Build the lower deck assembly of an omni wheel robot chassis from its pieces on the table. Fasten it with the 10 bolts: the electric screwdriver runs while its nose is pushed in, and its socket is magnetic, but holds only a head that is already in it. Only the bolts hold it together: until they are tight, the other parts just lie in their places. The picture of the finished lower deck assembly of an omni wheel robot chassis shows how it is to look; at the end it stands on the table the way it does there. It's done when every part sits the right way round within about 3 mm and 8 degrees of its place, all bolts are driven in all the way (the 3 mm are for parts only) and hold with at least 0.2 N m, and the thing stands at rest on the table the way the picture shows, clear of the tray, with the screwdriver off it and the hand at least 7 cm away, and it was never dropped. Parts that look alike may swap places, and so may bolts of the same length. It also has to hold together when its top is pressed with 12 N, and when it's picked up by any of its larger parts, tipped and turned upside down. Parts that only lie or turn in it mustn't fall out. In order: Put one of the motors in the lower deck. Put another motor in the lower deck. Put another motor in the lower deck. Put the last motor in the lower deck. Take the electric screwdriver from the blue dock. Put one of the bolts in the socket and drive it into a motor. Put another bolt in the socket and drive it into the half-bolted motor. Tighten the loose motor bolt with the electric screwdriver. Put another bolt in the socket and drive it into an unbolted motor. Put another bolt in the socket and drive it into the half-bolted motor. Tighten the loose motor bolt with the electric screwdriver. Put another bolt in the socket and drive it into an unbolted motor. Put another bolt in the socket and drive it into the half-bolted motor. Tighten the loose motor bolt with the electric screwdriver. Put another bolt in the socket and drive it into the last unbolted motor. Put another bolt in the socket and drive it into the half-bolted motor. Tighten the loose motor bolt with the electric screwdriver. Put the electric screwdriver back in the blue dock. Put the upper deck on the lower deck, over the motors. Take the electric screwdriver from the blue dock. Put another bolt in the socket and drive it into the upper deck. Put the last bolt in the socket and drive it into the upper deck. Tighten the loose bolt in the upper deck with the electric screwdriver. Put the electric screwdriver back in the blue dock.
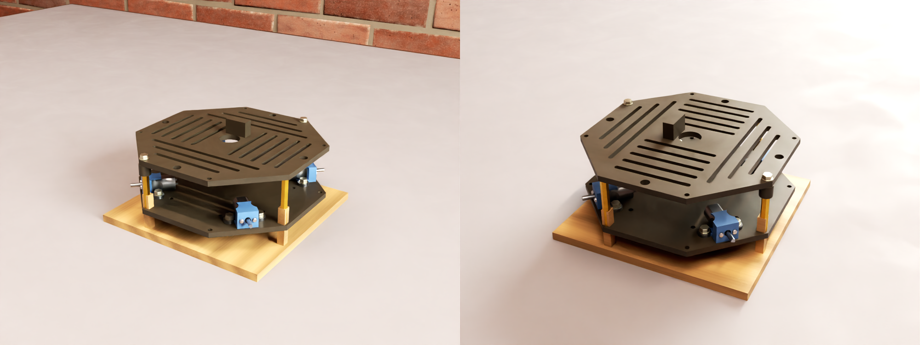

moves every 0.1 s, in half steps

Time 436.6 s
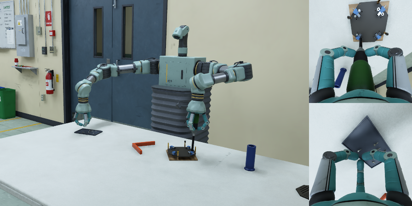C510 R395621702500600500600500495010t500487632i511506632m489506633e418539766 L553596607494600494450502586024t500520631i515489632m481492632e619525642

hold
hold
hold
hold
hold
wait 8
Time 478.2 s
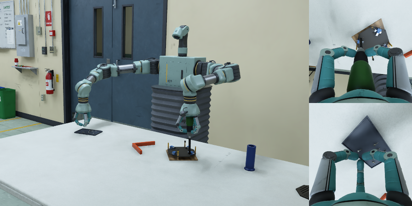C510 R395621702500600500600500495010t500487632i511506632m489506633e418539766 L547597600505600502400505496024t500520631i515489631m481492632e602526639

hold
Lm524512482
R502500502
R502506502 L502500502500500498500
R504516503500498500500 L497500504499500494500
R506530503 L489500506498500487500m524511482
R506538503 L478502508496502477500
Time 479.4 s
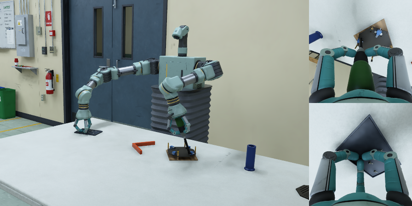C510 R395631702500600501600500497010t500487632i511506632m489506633e419545764 L538599602536593496407536496024t500520631i515489631m481492632e578524640

L470504511494502468500
L480496509496502479500
Rt500500501 L491490506
Ri501501501m499500501 L497488506t500485490
L499488504
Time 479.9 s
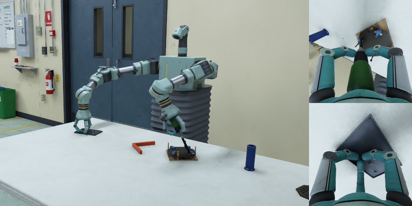C510 R395631702500600500600500497009t500487632i511506632m489506632e419546764 L535599603547588493412546496024t500520631i515489632m481492632e565524643

Rm498500501 L500492502
Li480512482
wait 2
Ri501501501
Rm498501501
Rt500500501
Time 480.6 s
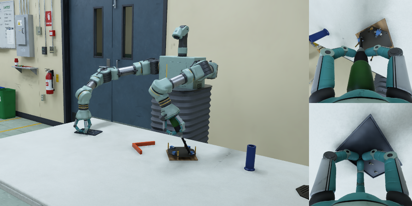C510 R395631702500600500600500497010t500487632i511507632m489506632e419546764 L535598603547588493412547496024t500520631i515489632m481492632e565524643

hold
Ri502501501
hold
Rt500499501
Ri501500501
Rt500501501i500499501m501500501
Rt500505500i496497500m504498500 L501490506502504502500
L498482512504508503500
Rt500505500i495497500m505497500 L494464523509520506500
Rt500505500i496498500m504498500 L487444538517534509500
Ri496498500m504498500 L481424551524550514500
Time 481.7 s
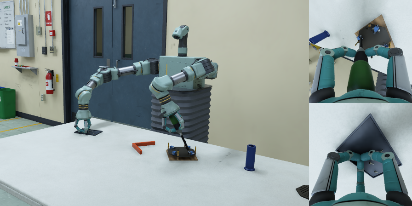C510 R395631702500600500600500497000t500493633i508504633m493504633e419546764 L534594605544590493411544506024t500520631i515489632m481492632e568520642

Rt500501499i498499498m502499498 L476408563529564518500
Rt500503497i496497496m504497496 L475402571533572520500
L472402576533578520500
Rt500504498i495497497m505496497 L474408579531580522500
L474416579527582521500
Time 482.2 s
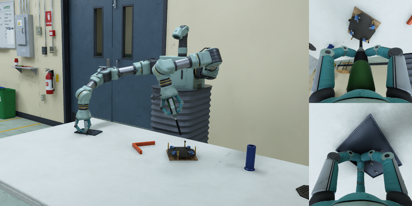C510 R395631702500600500600500497000t500493632i507504633m493505632e419546764 L528577618529596494421527555024t500520631i515489632m481492632e578507643

L476422577524582523500
R504498503 L474426575522584522500
R504492503 L476430575518584524500
R504484503t500504497 L476436577516584525500
R504466503 L479444573512580525500
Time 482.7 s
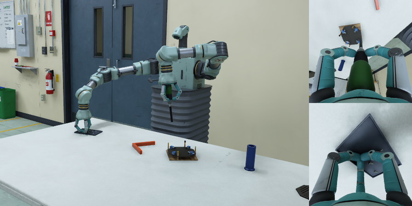C510 R395631702500600501600500497000t500493633i507504633m493504633e419545764 L522565632513599497457509590024t500520631i515489632m481492632e586499644

R504448501i494497496 L482454566508572522500
R515438497496494497500 L488466553505556517500
R530436489493490493500 L491476537504540513500
R553440477488480488500 L496484524503524507500
R575450465481472480500m505496496
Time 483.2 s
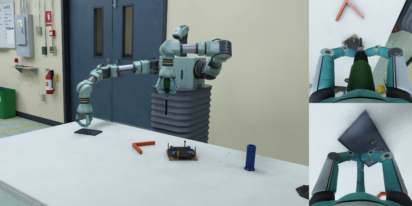C510 R399620701503600498600497502000t500493633i507504633m493504633e418539767 L518557643499600499498501600024t500520631i515489632m481492632e590497645

R598460455476466475500 Lm524511483
R611470449472462473500
R618474446469458472500
R622474445465458471500 Lt500486490
R624474443462458473500
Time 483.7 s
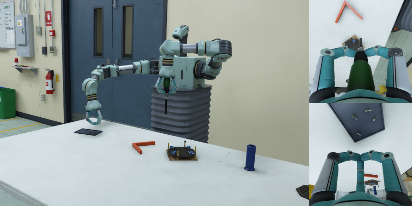C510 R420614690523596483594483529000t500493633i507504633m493504633e417541769 L518557644498600500500500600024t500520631i515489632m481492632e590497645

R626478444460460472500
R628478442458460476500
R628480442458462476500
R628478442455462478500m505497496
R626476442453464479500
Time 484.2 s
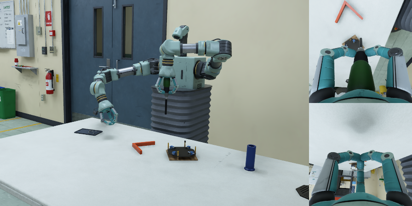C510 R446610677545583467579480558000t500493633i507504633m493504633e419549767 L518557644498600500500500600024t500520631i515489632m481492632e590497645

R626474444451466481500
R625476448448468482500
R625478448448470482500
R623480447448472484500
R624480443446474484500
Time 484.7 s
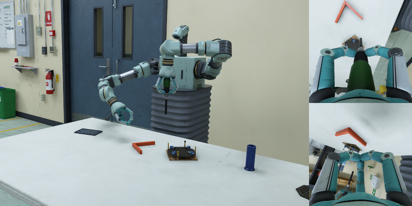C510 R471605666563563454562495579000t500493633i507504633m493504633e424561763 L518557644498600500500500600024t500520631i515489632m481492632e590497645

R622478443444478486500
R623478441444480486500
R621476441441482487500
R621476441441484487500
R620476443441486489500
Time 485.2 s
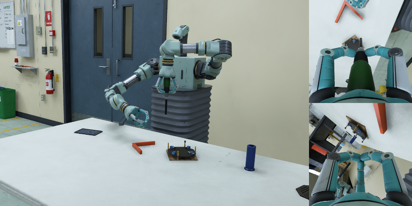C510 R493601655574540446551519584000t500493633i507504633m493504633e436577755 L518557643498600500500500600024t500520631i515489632m481492632e590497645

R616478446443488490500
R607482450447492490500
R586486461457494492500
R564488471469496494500
R537490484480498496500
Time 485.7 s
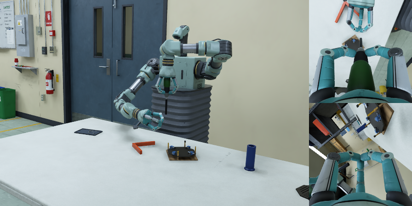C510 R515597643580513442547546576000t500493633i507504633m493504633e452589747 L519557643498600500500500600024t500520631i515489632m481492632e590497645

R519494493
L499496504500502500500
hold
hold
hold
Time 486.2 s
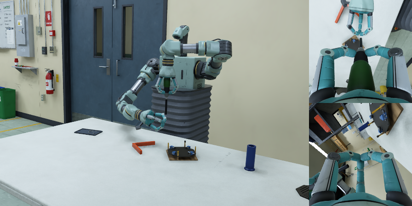C510 R517597642581510442547549574000t500493633i507504633m493504633e455591746 L518557643498600500501500600024t500520631i515489632m481492632e590497645

hold
hold
hold
hold
hold
hold
hold
Lm524511482
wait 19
L500498502
L496506501
L494518501
L490530500
L488534498
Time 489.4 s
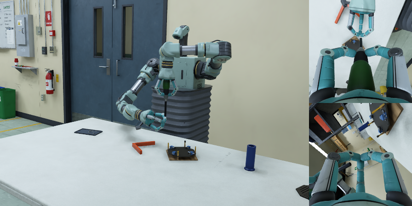C510 R517597642581510442547549574000t500493633i507504633m493504633e455591746 L517561643498600500501500600024t500520631i515489632m481492632e590499644

L488530500
L492520501
L497512504
L499506504
L501502504
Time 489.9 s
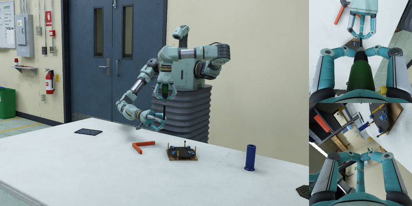C510 R517596642581510442547549574000t500493633i507504633m493504633e455591746 L516565643498600500501500600024t500520631i515489632m481492632e588502643

L502500502500498502500
L502500502500490500500
L501498504500484500500
L501498504500484500500
L499498506500492500500
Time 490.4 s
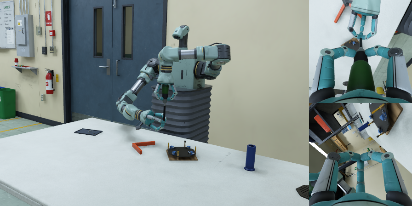C510 R517597642581510442547549574000t500493633i507504633m493504633e455591746 L516566643498600500495500600024t500520631i515489632m481492632e588502643

L499498506500508500500
L497498504500522500500
L500498502500528500500
L500496502500522500500
L500496502500506500500
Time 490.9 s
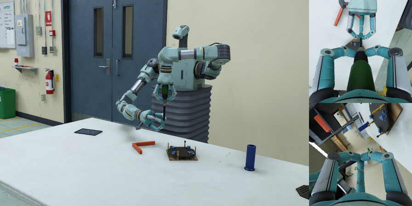C510 R517597642581510442547549574000t500493633i507504633m493505633e455591746 L516566643498600500506500600024t500520631i515489632m481492632e588502643

L500496502500492500500
L500494502500488500500
L499490504
L499476504
L499464504
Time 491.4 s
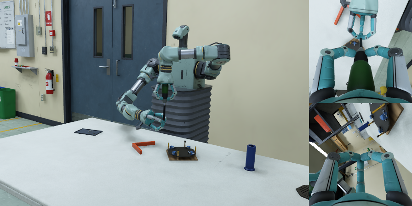C510 R517596642581510442547549574000t500493633i507504633m493504633e455591746 L516565642498600500501500600024t500520631i515489632m481492632e588502643

L499452504
R499496504 L501452504
Rt500505497m506496496 L501464504
R500496502
hold
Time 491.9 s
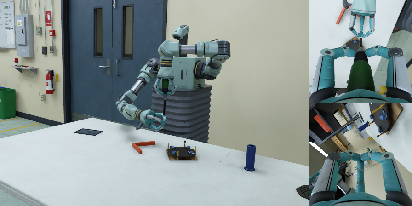C510 R517596642581510442547549574000t500493633i507504633m493504633e455591746 L516558643498600500501500600024t500520631i515489632m481492632e588498644

Ri493496495m506496495
hold
hold
hold
hold
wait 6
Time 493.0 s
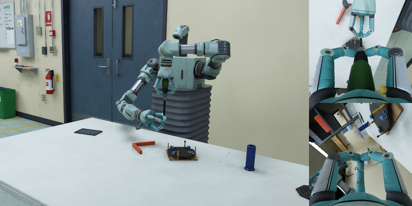C510 R517596642581510442547549574000t500493633i507504633m493504633e455591746 L516558643498600500501500600024t500520631i515489632m481492632e588498644

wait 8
Lm524510482
hold
hold
hold
hold
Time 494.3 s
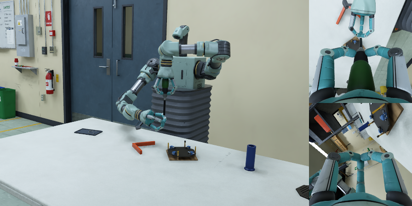C510 R517596642581510442547549574000t500493633i507504633m493504633e455591746 L516558643498600500501500600024t500520631i515489632m481492632e588498644

hold
hold
hold
hold
hold
Lm524511482
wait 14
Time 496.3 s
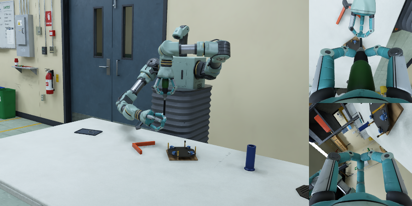C510 R517596642581510442547549574000t500493633i507504633m493504633e455591746 L516558643498600500501500600024t500520631i515489632m481492632e588498644

hold
hold
hold
hold
hold
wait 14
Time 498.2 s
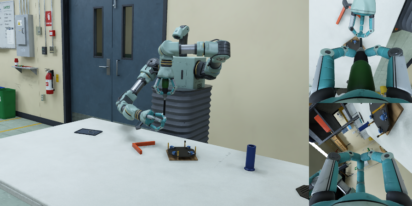C510 R517596642581510442547549574000t500493633i507504633m493504633e455591746 L516558643498600500501500600024t500520631i515489632m481492632e588498644

hold
Li480512483
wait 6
Ri494496496 L502498502500498500500
Rt500501498i497498497m503498497 L506502499500496500500
Rt500496499i502501499m498501499 L518510491500494500500
Rt500494499i504502499m496502499 L534524482500488502500
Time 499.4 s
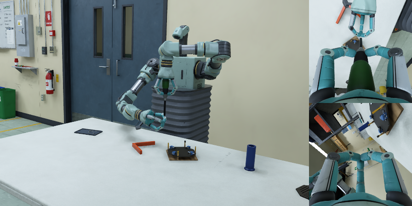C510 R517596642581510442547549574000t500492632i507504633m493504632e455591746 L517559642498600500499500600024t500520631i515489632m481492632e589499644

R497498506502500500500i504503500 L552538471502484502500
R490500508508502499500m497502501 L570552460502478502500
R477502514518504499500 L582562454502474502500
R455504526533508498500 L586568451502472502500
R432508540549510497500 L586570451504470503500
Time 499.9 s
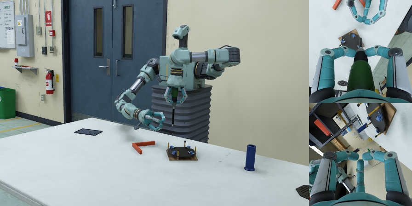C510 R514597643580515441549542577010t500487632i511507633m489506633e451589747 L530570634496600501485498599024t500520631i515489632m481492632e602506642

R407512552566514496500 L587572449504470503500
R392514560576520494500 L587572449504470503500
R385514564583524493500 L584572450502472502500
R382514566585530493500 L575568459502476502500
R380512568582534495500 L558562470502482500500
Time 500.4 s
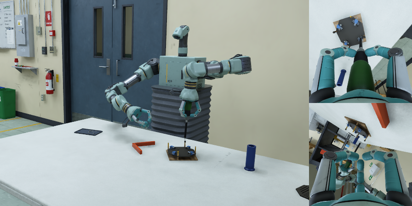C510 R494601654573540445560500580010t500487632i511507633m489507633e433574756 L546585623494600503466495594024t500520631i515489632m481492632e617517643

R380514568582538497500 L538552481502486500500
R380514568580542498500 L522536490500492500500
R378514565577546500500 L509522497
R378516565575550501500 L504508501
R380518566573554503500
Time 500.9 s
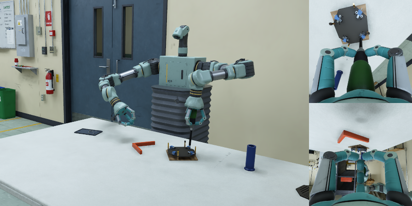C510 R470606667560567455579463549010t500487632i511507633m489507633e422557763 L551593620494600503460495592024t500520631i515489632m481492632e621521643

R380518566570558505500
R381516564566560508500
R383516562563562509500
R387516561559566513500
R385516562556568516500
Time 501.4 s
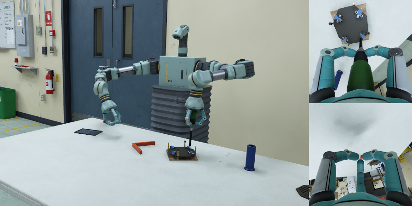C510 R446611680540586470590456494010t500487632i511507633m489507633e418545767 L551593620494600503460495592024t500520631i515489632m481492632e621521643

R385516564554570518500
R382518566549572521500
R382520566545574522500
R384520568540574526500
R392522566536572527500
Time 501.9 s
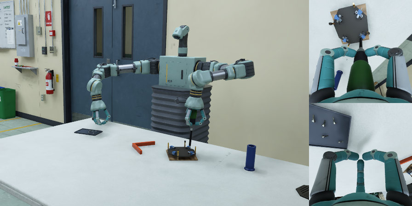C510 R422615693517598487577478440010t500487632i511507633m489507633e417538769 L551593620494600503460495592024t500520631i515489632m481492632e621521643

R406522558530564526500
R423522545525552521500
R446518529518536515500
R468514519510522510500
R484508509
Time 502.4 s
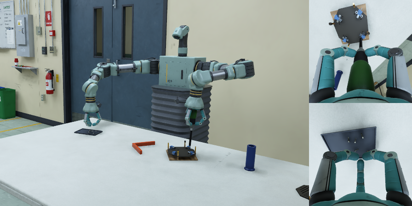C510 R406620701502600500554499416010t500487632i511507633m489507633e417537768 L551593620494600503460495592024t500520631i515489632m481492632e621521643

hold
hold
hold
hold
hold
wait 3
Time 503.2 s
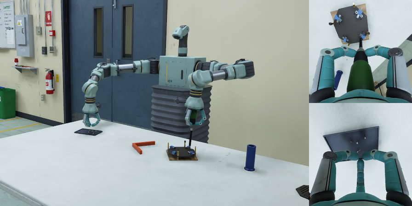C510 R406621702500600501553500415010t500487632i511507633m489507633e417538768 L551593620494600503460495592024t500520631i515489632m481492632e621521643

hold
hold
hold
hold
hold
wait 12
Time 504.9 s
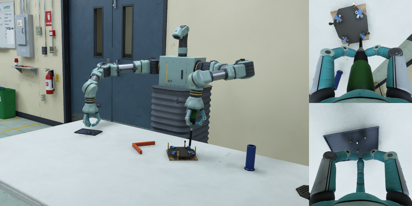C510 R406621702500600500553500415010t500487632i511507633m489507633e417538768 L551593620494600503460495592024t500520631i515489632m481492632e621521643

hold
hold
hold
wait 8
L502498502
L502500502
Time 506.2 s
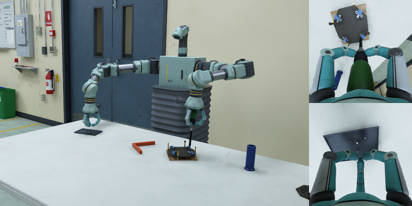C510 R406621702500600500553500415010t500487632i511507633m489507633e417538768 L551593620494600503460495592024t500520631i515489632m481492632e621521643

L502502502
L502502502
hold
hold
L502498502
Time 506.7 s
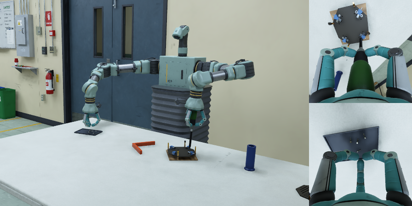C510 R406621702500600500553500415010t500487632i511507633m489507633e417538768 L551594620494600503461495592024t500520631i515489632m481492632e621522643

L502500502
L502502502
L502502502
L501502504
hold
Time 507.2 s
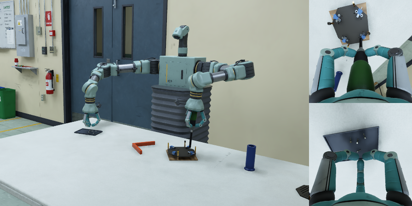C510 R406621702500600500553500415010t500487632i511507633m489507633e417538768 L552595620494600503460495592024t500520631i515489632m481492632e621522643

L499500504
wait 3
L502496502
hold
L501496504
hold
hold
L499496504
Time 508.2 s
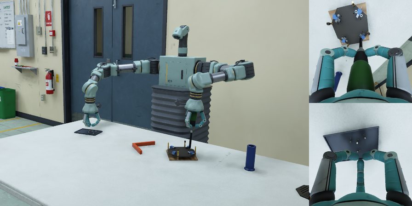C510 R406621702500600500553500415010t500487632i511507633m489507633e417538768 L552596621494600503460495592024t500520631i515489632m481492632e621523643

hold
hold
L500496502
hold
L502496502t500486491
hold
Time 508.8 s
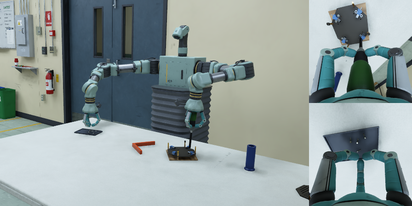C510 R406621702500600500553500415010t500487632i511507633m489507633e417538768 L551596621494600503461495592024t500520631i515489632m481492632e621523643

L503496505
hold
L501498504
hold
L500498502i480511483
L498498502
hold
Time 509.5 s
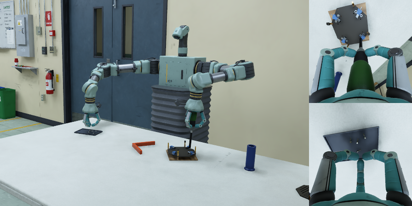C510 R406620702500600500553500415010t500487632i511507633m489507633e417538768 L551596621493600502460495592024t500520631i515489632m481492632e621523643

L500500500
L502500500
L502496502
L502498502
hold
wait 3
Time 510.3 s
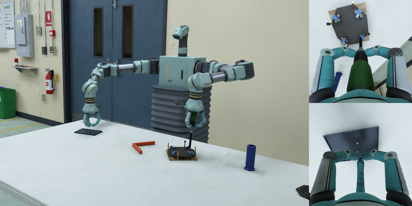C510 R406621702500600500553500415010t500487632i511507633m489507633e417538768 L551596621494600503461495592024t500520631i515489632m481492632e621523643

hold
hold
hold
hold
hold
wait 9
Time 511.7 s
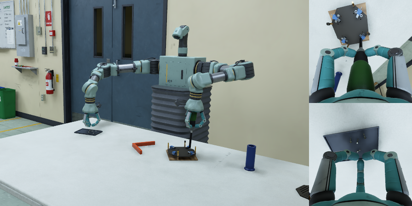C510 R406621702500600500553500415010t500487632i511507633m489507633e417538768 L551596621494600503460495592024t500520631i515489632m481492632e621523643

Li480512483
hold
hold
hold
hold
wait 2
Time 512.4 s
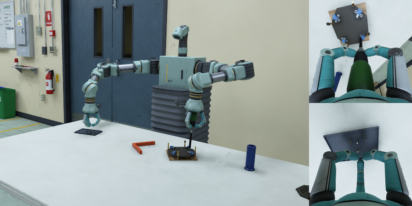C510 R406621702500600500553500415010t500487632i511507633m489507633e417538768 L551596621494600503460495592024t500520631i515489632m481492632e621523643

hold
hold
Lm524510482
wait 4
L502500502
L502502502
L502506502
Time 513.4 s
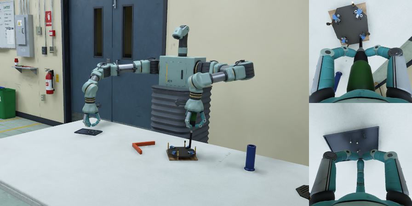C510 R406621702500600500553500415010t500487632i511507633m489507633e417538768 L551596621494600503461495592024t500520631i515489632m481492632e621523643

L501510504
L499512504
hold
L502508502i479512482
hold
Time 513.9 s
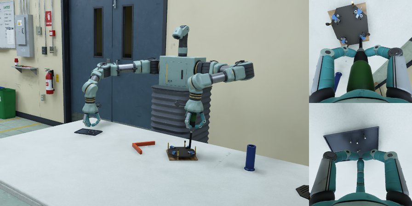C510 R406620702500600500553500415010t500487632i511507633m489507633e417538768 L551597621494600502460495592024t500520631i515489632m481492632e621524643

Lm524511481
Lt500486490
hold
L502506502m525511481
Lt500485490i479513481
